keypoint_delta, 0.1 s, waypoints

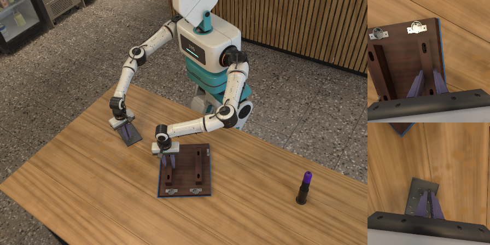R -461 1449 1249, 0 100 -1, -79 0 -61, 10. L -220 1444 1034, 0 100 1, -100 0 3, 29. Base. Camera 1479, -8 74 67, 99 10 0

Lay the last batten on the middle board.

R500500500501500499501500499 L500502501488499498512500498 B500500500
